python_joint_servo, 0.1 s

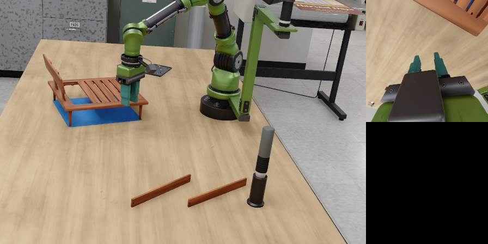R joints -51 28 -23 94 -7 71 41, 370 244 129, 0 0 -100, -60 -80 0, 36. Camera 432 1802 748, -14 -90 -40, -99 11 10
arm.servo_j([-0.888, 0.488, -0.409, 1.649, -0.117, 1.240, 0.709])
arm.gripper.move(0.036)

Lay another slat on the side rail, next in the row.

arm.servo_j([-0.923, 0.470, -0.295, 1.658, -0.174, 1.223, 0.733])
